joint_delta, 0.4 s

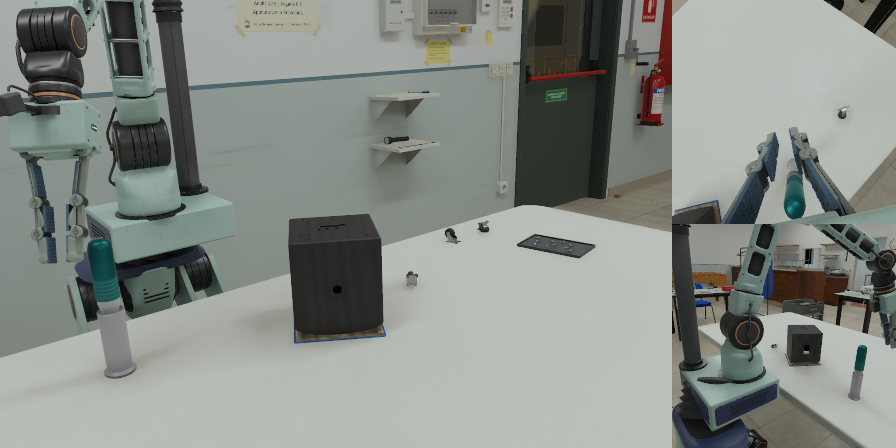R joints 9 12 -22 108 6 41 -2, 482 -255 998, 29 -18 -94, -53 -85 0, 21. Torso joints 280. Base. Camera 1262 -368 1216, -79 55 -28, 58 81 -5

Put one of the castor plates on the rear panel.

R547567489435520553471518 B500500500
